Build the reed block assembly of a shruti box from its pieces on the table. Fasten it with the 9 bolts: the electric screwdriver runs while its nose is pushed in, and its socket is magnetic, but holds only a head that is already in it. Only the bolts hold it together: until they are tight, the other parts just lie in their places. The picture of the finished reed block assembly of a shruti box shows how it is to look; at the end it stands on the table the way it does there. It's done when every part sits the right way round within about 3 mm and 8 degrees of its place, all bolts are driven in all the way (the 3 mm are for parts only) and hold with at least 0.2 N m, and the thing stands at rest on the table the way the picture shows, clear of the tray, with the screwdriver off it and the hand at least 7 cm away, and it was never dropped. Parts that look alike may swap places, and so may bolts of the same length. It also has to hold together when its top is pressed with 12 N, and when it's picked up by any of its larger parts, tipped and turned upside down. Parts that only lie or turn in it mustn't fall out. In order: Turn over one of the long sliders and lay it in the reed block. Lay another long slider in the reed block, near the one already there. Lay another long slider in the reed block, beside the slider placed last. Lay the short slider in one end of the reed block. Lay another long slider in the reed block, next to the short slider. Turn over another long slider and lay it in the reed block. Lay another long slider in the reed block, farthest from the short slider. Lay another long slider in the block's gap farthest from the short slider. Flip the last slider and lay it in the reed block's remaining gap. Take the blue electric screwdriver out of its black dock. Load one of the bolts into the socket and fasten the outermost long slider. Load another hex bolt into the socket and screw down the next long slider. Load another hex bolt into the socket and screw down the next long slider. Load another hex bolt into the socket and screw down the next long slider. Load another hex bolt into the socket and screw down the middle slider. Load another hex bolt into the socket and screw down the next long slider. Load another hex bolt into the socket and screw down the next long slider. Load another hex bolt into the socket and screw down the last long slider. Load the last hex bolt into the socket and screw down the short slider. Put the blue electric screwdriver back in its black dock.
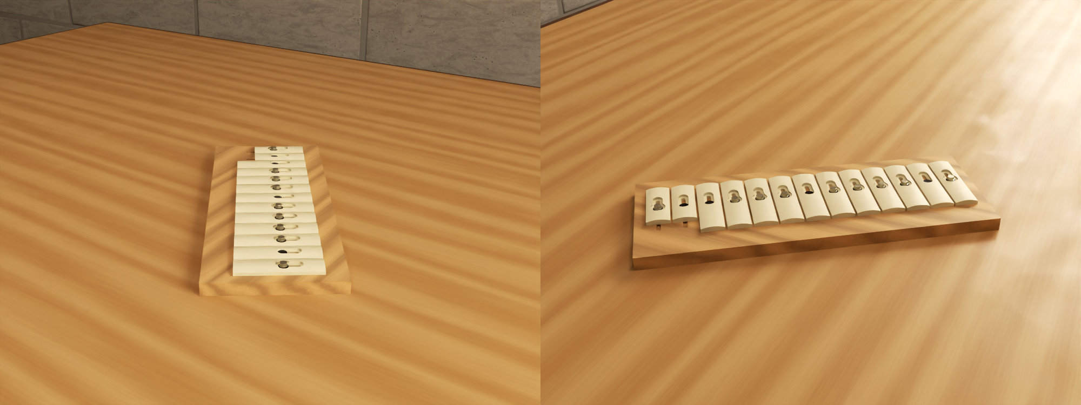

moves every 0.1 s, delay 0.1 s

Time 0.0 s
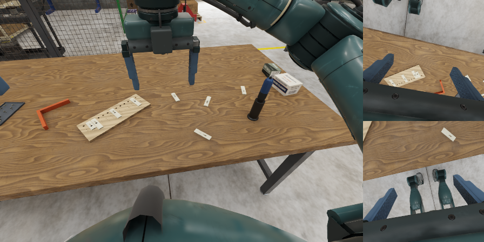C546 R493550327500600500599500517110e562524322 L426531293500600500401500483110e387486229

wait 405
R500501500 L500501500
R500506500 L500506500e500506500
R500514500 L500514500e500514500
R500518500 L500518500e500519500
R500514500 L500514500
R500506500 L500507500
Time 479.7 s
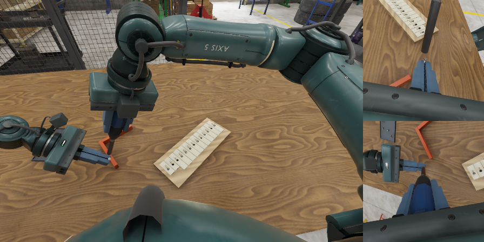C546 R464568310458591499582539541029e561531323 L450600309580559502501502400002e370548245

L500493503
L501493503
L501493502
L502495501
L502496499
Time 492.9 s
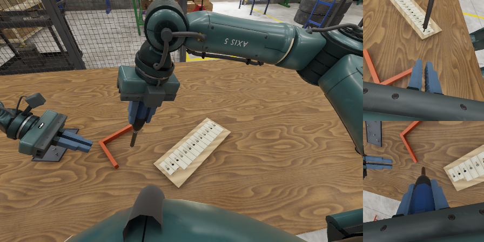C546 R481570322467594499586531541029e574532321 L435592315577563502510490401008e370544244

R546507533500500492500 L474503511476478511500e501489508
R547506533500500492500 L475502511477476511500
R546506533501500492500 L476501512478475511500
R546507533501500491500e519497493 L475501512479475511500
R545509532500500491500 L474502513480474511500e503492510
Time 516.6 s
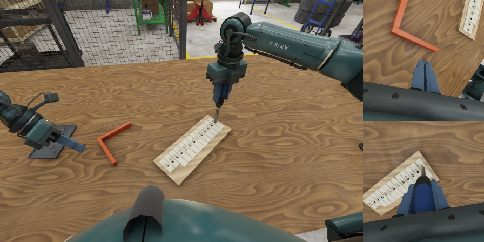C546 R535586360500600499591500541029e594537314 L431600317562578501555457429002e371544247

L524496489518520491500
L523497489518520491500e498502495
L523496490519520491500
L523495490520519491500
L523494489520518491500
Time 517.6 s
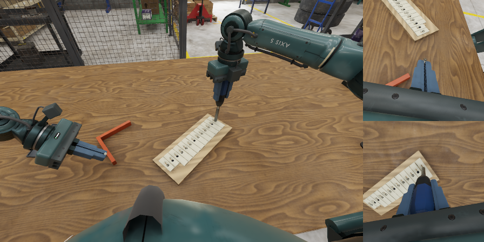C546 R535584360500600499591500541029e594536314 L450594308580560501502499400002e370547243

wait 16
R500503500
R500504500
R500505500
hold
hold
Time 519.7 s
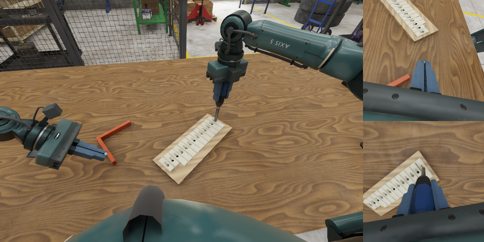C546 R535584360500600499591500541029e594536314 L450594308580560501502499400002e370547243

R500504500
hold
hold
hold
hold
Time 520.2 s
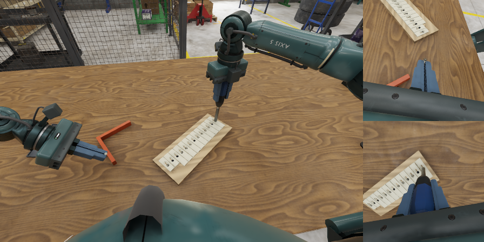C546 R535585360500600499591500541029e594536314 L450594308580560501502499400002e370547243

hold
hold
R500504501
hold
hold
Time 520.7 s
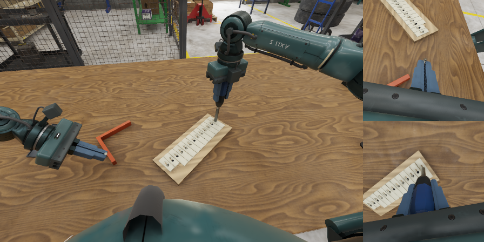C546 R535585360500600499591500541029e594537314 L450594308580560501502499400002e370547244

hold
hold
R500504500
hold
hold
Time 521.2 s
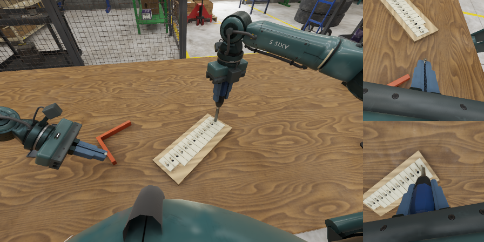C546 R535585360500600499591500541029e594537314 L450594308580560501502499400002e370547244

hold
hold
hold
hold
hold
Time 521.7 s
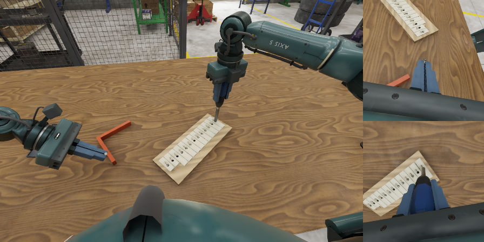C546 R535585360500600499591500541029e594537314 L450594308580560501502499400002e370547243

hold
hold
hold
hold
hold
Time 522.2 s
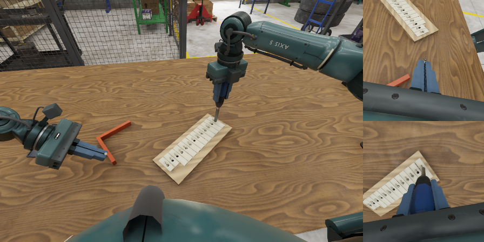C546 R535585360500600499591500541029e594537314 L450594308580560501502499400002e370547243

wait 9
R501504500
hold
hold
hold
hold
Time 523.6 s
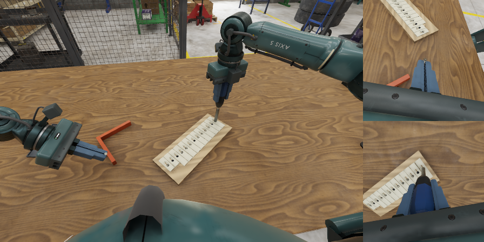C546 R535585360500600499591500541029e595537314 L450594308580560501502499400002e370547243

R500504500
hold
hold
R500504500
hold
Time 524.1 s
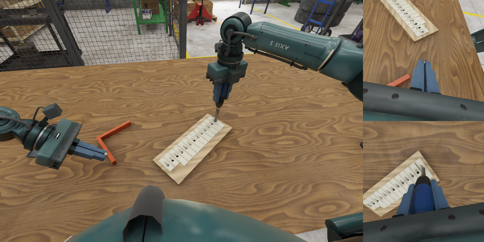C546 R535585360500600499591500541029e595537314 L450594308580560501502499400002e370547243

R500504501
hold
hold
R500504500
hold
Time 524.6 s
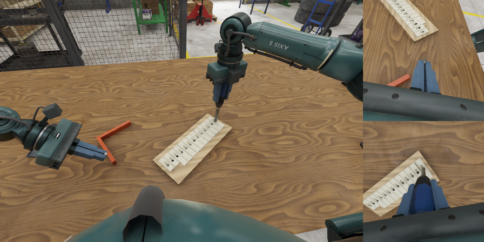C546 R535585360500600499591500541029e594537314 L450594308580560501502499400002e370547244

hold
hold
hold
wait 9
R500501501
R501498501
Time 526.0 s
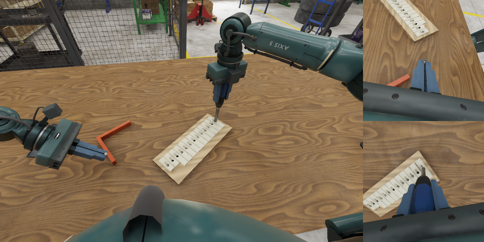C546 R535585360500600499591500541029e594537314 L450594308580560501502499400002e370547244

R505498502499500504500
R509500504497500509500
R514501506495500513500 L500500500
R516502507494500515500
R517503507493500516500e513506491
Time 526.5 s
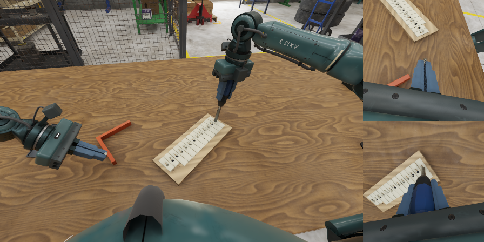C546 R540585362481598491589520540029e600540311 L450594308580560501502499400002e370547243

R517503508493500516500 Le500499500
R515503507495500513500e507506495
R511501505496500511500
R508497504498500507500e500511499
R507495503499500505500e496521500
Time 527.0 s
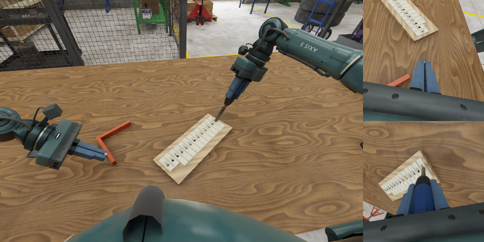C546 R547587365459590482581544538029e603545308 L450595308580560501502499400002e370547243

R505496502
R503497501499500501500
hold
L500500500
hold
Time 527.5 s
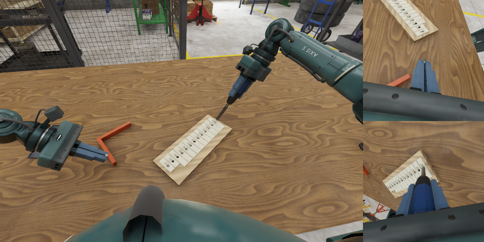C546 R549586366457588481580547537029e602549308 L450596308580560501502499400002e370547243

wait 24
R499497499
R494488496
R488477492501501500500
R481465487502501500500
R475458484502500500500
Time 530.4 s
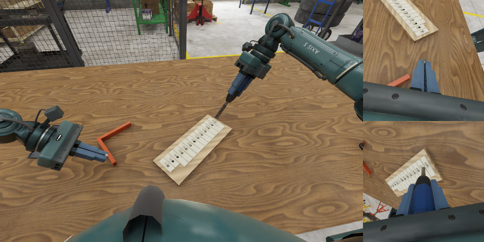C546 R544578362457589483581546537029e603547308 L450596308580560501502499400002e370547243

R470459481502500500500
R465465478502500500500
R462475476503501500500
R460483474
R458490472502500500500
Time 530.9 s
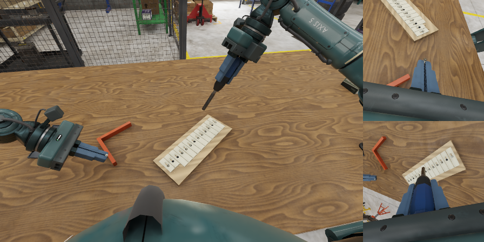C546 R525562350458590487582544538029e600542311 L450596308580560501502499400002e370547244

R457495471502500500500
R456498471502500501500
R455498471503501501500
R455499471503501500500
R456500472
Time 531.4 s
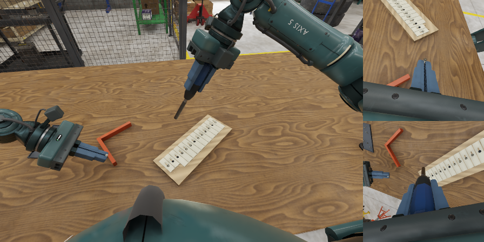C546 R504561336458590492582542539029e590542316 L450596308580560501502499400002e370547243

R455500472502500500500
R455500472503500500500
R455500471
R456501471502501501500
R456503471503501501500
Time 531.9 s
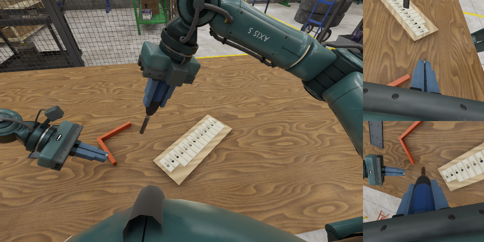C546 R480561321459591495582540540029e571539322 L450596308580560501502499400002e370547244

R459504473
R470502480502500500500
R483501489
R494500495
hold
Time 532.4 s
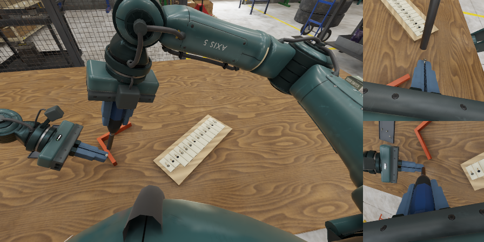C546 R464563311458591499583538541029e558537323 L450596308580560501502499400002e370547244

hold
hold
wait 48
L500498501
L501496503
L501494504
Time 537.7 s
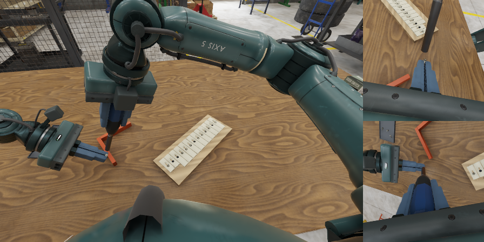C546 R464563310458591499583538541029e558537323 L450595309580560501502499400002e370547244

L501494503
L502494502
L502494501
L502496499
L502497498
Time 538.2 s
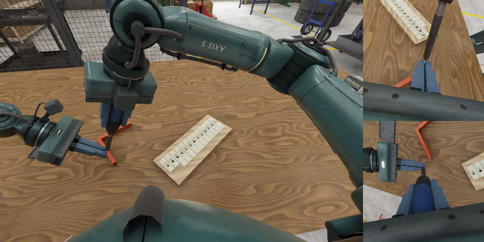C546 R464563310458591499583538541029e558537323 L451592310580560501502499400002e370547245

L501498499
L498498501
L499498503
L502500503
L503500500
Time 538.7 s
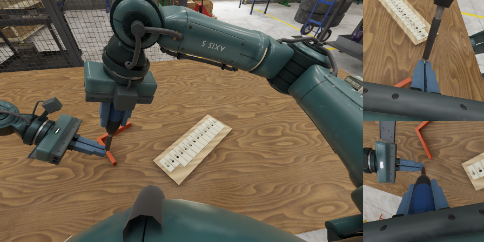C546 R464563310458591499583538541029e558537323 L451591310580560501502499400002e371546245

L501500497
L499498498
L498498501
L500499503
L502500501
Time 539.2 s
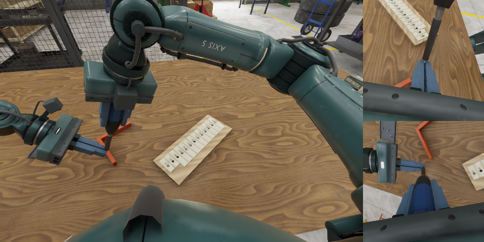C546 R464563311458591499582539541029e558537323 L451591310580560501502499400002e370546245

L503500500
L501497499
L501496499
L502494499501500499500
hold
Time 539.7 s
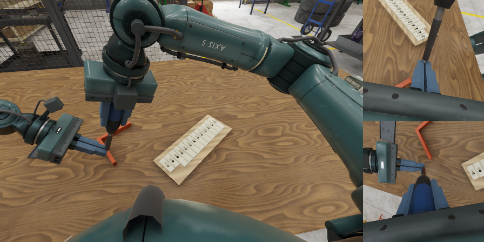C546 R465563310458591499583538541029e558537323 L452591310580560501502499400002e370546245

L502495500
L502495500
L503495500
L501498500
L500501500
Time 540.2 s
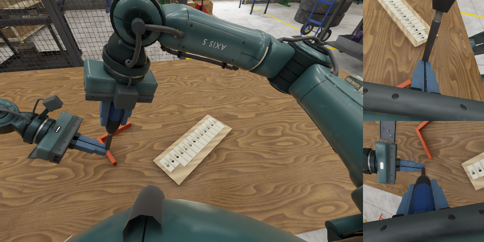C546 R465562310458591499583538541029e558537323 L452590310580560502502500400002e370546245

L499502500
L499501500
L500501500
hold
L500500500
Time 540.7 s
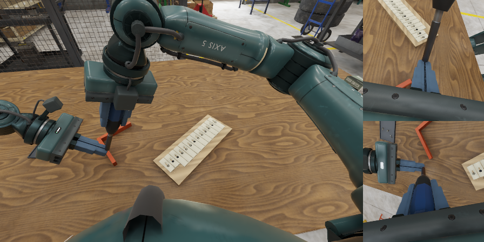C546 R464563310458591499583538541029e558537323 L452591310580560502502500400001e370547245

hold
hold
hold
hold
hold
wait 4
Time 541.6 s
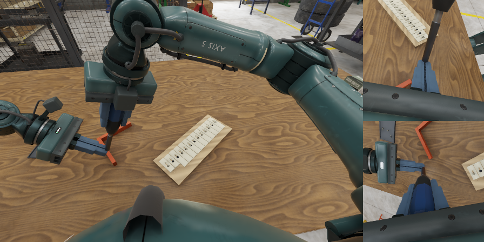C546 R464563310458591499583538541029e558537323 L452591310580559502502500400001e370547245

hold
hold
hold
hold
hold
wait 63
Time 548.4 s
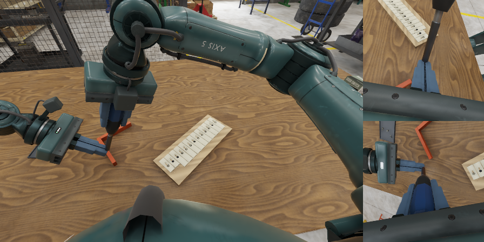C546 R464563310458591499583538541029e558537323 L452591310580559502502500400001e370547245

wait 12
L500500500500500500514
L500500500500500500508
hold
hold
R500498500 L497500500
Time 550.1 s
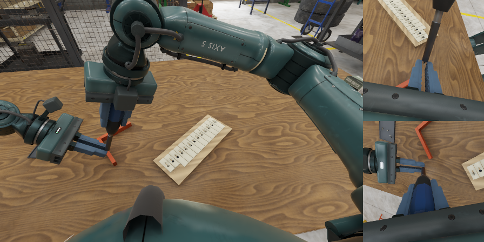C546 R464563310458591499583538541029e558537323 L452591310580559502502500400008e370547245

R501496500 L491499500
R511497506500500498500 L482496504
R529503519500500495500 L473490513
R543508529500500492500 L469488519495497502500
R548511531500500491500 L470493519487490507500
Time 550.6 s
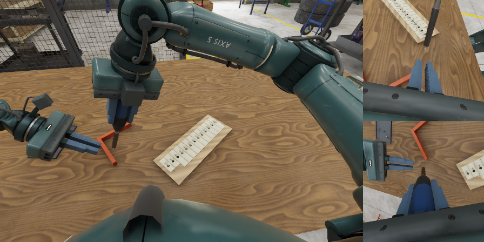C546 R475564317464593499585533541029e566537323 L441587315580560502504497400008e370545244

R548510531500500490500 L472499517480483510500
R549509532500500490500 L474501516478480512500
R549509533500500490500 L476502516478478512500
R549509532501500491500 L476503515478477512500
R548509531501500491500 L476503515479476512500
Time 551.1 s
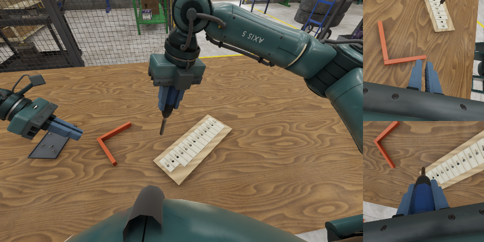C546 R498569333480598499589519541029e581538319 L428588322567574502537468413008e371542250

R547511530500500490500 L476503515481475513500
R546514531500501490500 L476503516482474513500
R546515532500501490500 L474504515483473513500
R540513528501500492500 L475505515484473512500
R526508518501500495500 L477507514486472512500
